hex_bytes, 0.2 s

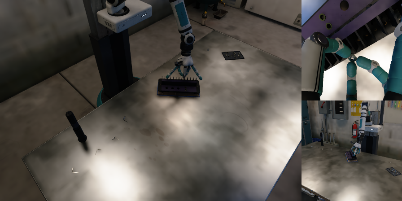R 206 902 968, -2 95 -31, 8 31 95, 17, tips 0 -16 133, 107 -34 135, 9 13 132, -11 14 132, -107 -35 134. Base. Camera 973, -1 76 65, 100 1 0

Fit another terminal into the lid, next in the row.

80380783A800800800FBD800800800800800800800800800800800800800800800800800800
